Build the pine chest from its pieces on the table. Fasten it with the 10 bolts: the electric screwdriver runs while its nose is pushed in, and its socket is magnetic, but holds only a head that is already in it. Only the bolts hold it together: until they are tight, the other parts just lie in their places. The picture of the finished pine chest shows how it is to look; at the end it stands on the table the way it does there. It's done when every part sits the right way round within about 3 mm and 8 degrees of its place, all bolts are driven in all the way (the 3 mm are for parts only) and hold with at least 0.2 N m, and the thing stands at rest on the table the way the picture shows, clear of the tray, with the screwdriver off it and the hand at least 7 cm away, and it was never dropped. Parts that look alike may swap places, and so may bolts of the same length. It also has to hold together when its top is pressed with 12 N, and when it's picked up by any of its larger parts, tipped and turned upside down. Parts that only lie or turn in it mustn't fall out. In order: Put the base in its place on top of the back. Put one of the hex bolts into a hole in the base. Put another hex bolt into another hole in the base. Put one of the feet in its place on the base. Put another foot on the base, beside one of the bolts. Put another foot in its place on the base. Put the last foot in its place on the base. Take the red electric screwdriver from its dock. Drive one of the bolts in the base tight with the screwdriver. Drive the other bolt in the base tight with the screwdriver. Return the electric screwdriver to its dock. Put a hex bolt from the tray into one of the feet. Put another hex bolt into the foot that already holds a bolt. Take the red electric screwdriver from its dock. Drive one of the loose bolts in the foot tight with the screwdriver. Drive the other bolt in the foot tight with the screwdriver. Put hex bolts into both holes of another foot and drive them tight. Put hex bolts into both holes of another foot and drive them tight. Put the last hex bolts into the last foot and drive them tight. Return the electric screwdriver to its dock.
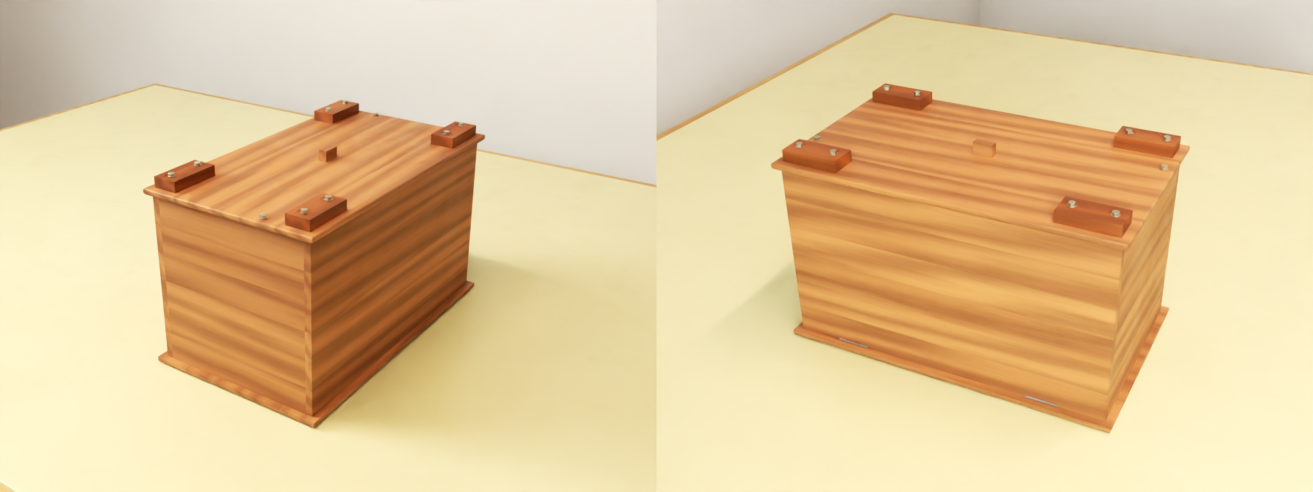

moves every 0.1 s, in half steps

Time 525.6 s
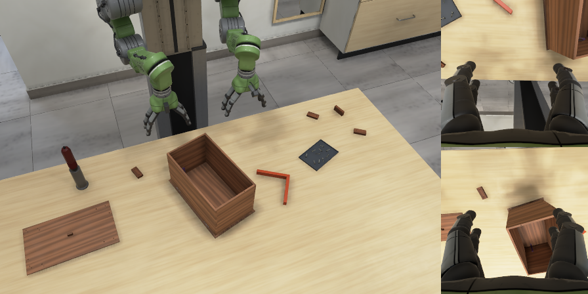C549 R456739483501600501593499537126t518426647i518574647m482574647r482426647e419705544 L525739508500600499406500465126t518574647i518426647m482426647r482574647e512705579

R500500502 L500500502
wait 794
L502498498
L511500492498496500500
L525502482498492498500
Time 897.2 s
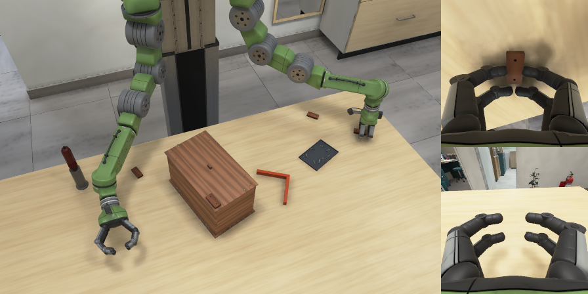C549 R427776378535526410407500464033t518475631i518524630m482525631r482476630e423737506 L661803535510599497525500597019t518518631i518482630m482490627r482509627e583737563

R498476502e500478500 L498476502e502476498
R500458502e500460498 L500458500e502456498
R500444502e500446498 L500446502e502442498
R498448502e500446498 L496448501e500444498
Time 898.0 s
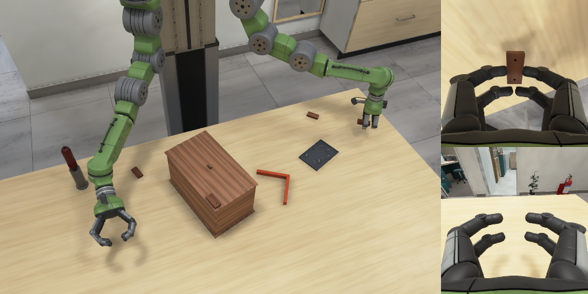C549 R427761378535526410407500464033t518475631i518524630m482525631r482476630e423722506 L661788535510599497525500597019t518518631i518482630m482490627r482509627e583723564

hold
hold
hold
R498498502
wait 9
Li500509496
L498496500
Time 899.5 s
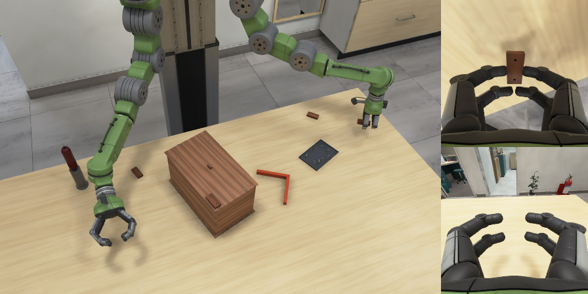C549 R427761378535526410407500464033t518475631i518524630m482525631r482476630e423722506 L661788535510599497525500597019t518518631i518482630m482490627r482509627e583722563

L489494492500502500500
L476490484500506500500
L456484471500510500500
L442478456500512500500
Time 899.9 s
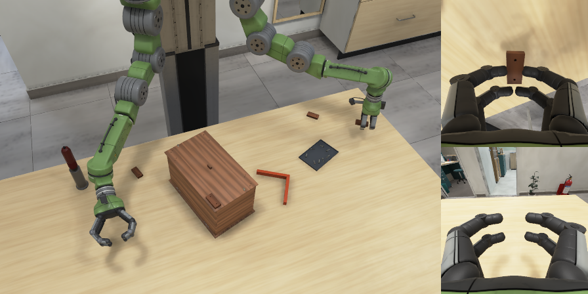C549 R427761378535526410407500464033t518475631i518524630m482525631r482476630e423722506 L657786531510599497529500596019t518518631i518482630m482490627r482509627e579724563

L430476444500514500500
L423472437500516500500
L418470432500514502500
L418470432500512502500
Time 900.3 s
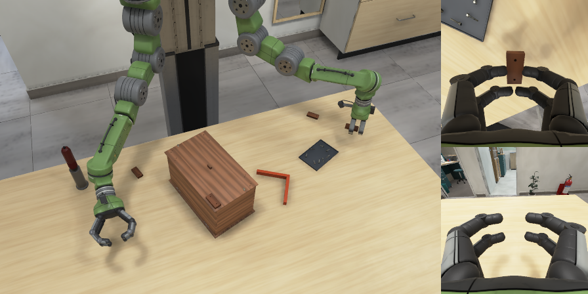C549 R427762378535526410407500464033t518475631i518524630m482525631r482476630e423722506 L644781520510599496538500593019t518518631i518482630m482490627r482509627e569726560

L418470432500512502500
L418470432500512502500
L416472432500510502500
L414474433500510502500
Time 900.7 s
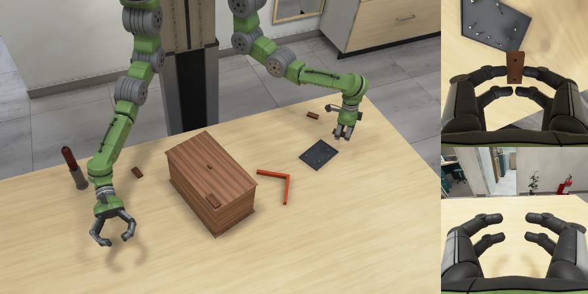C549 R427762378535526410407500464033t518475631i518524630m482525631r482476630e423722506 L627775506510599495545500589019t518518631i518482630m482490627r482509627e560725556

L413474435500510502500t500494497
L415474437500510502500
L415474435500510502500
L416474433500510502500
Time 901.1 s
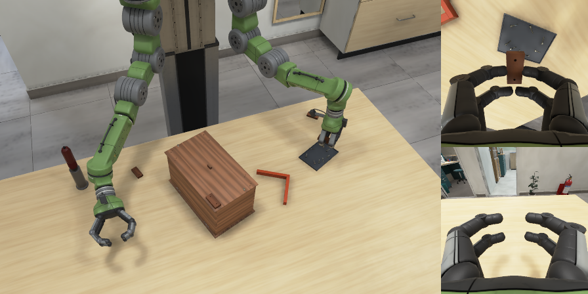C549 R427762378535526410407500464033t518475631i518524630m482525631r482476630e423722506 L606770491509599495552500585019t518518631i518482630m482490627r482509627e553723552

L420474434500510502500
L422472434500510502500e480486464
L420474434500508502500
L418474434500508500500
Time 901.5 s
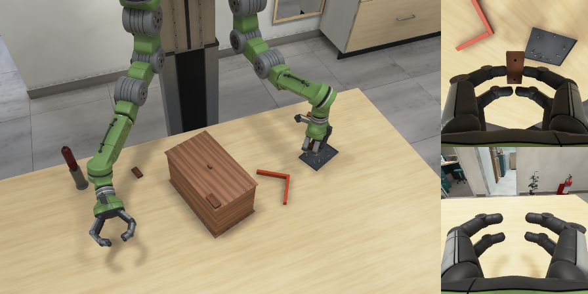C549 R427762378535526410407500464033t518475631i518524630m482525631r482476630e423722506 L592765478509599494557500582019t518518631i518482630m482490627r482509627e548720546

L420474434500510500500
L420472434500510502500
L419472436498510502500
L421474438498510502500
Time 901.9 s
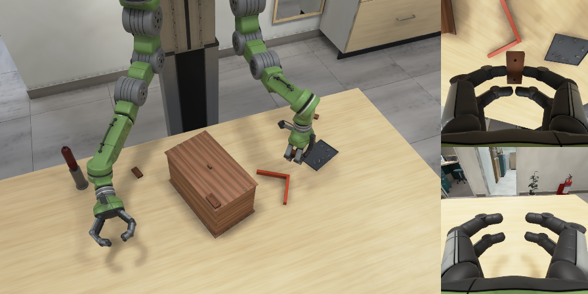C549 R427762378535526410407500464033t518475631i518524630m482525631r482476630e423722506 L572759462508599494563499578019t518518631i518482630m482490627r482509627e542714537

L421474440498510502500
L421474440500510500500
L419476436500512500500
L420476432498512502500
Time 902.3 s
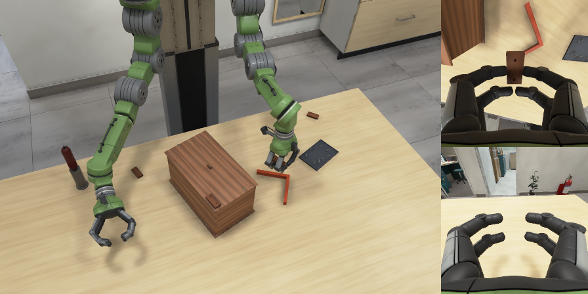C549 R427762378535526410407500464033t518475631i518524630m482525631r482476630e423722506 L557754451508599494568499573019t518518631i518482630m482490627r482509627e536708527

L422476432498514502500
L423480437498516500500
L430486444498516500500
L439492453498514502500
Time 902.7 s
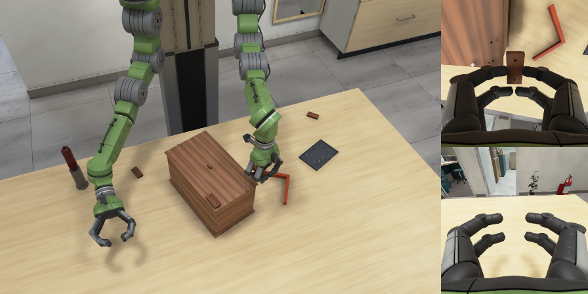C549 R427762378535526410407500464033t518475631i518524630m482525631r482476630e423722506 L540751437507600493575499566019t518518631i518482630m482490627r482509627e530699516

L457494469498510502500
L475498482498506500500
hold
hold
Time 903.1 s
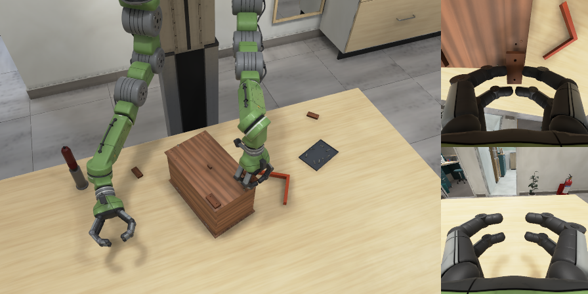C549 R427762378535526410407500464033t518475631i518524630m482525631r482476630e423722506 L532750430507599493579499561019t518518631i518482630m482490627r482509627e527696512

hold
L502498502
hold
hold
hold
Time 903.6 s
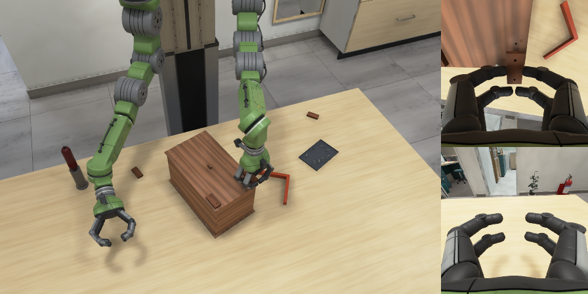C549 R427762378535526410407500464033t518475631i518524630m482525631r482476630e423722506 L532750430507599492579500561019t518518631i518482630m482490627r482509627e527696512

L501498504
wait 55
L499502506
L499508508
L496514512502500500500
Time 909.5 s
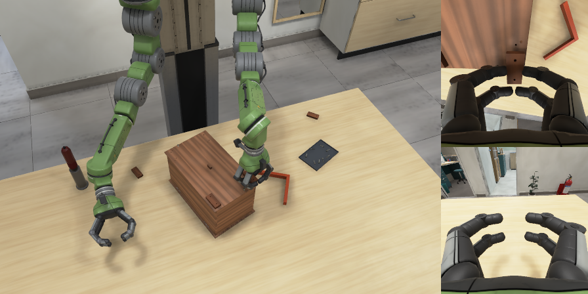C549 R427762378535526410407500464033t518475631i518524630m482525631r482476630e423722506 L532751430507599492579500561019t518518631i518482630m482490627r482509627e527697512

L494520513504500499500
L494522513
L496520512502500498500
L498514510
